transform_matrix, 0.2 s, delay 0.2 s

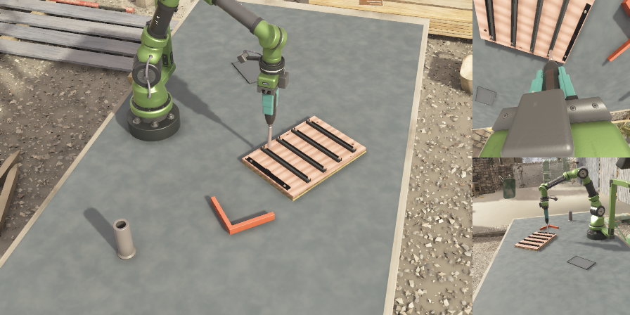R 397 -57 195, -1 0 -100, -6 -100 0, 30. Camera 716 -1380 1203, -23 71 -66, 96 29 -2
matrix: 0.998 -0.063 -0.011 0.397 -0.063 -0.998 0.004 -0.057 -0.011 -0.003 -1.000 0.195; gripper: 0.030

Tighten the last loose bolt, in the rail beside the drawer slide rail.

matrix: 0.997 -0.072 -0.010 0.378 -0.072 -0.997 0.004 -0.045 -0.010 -0.004 -1.000 0.190; gripper: 0.000
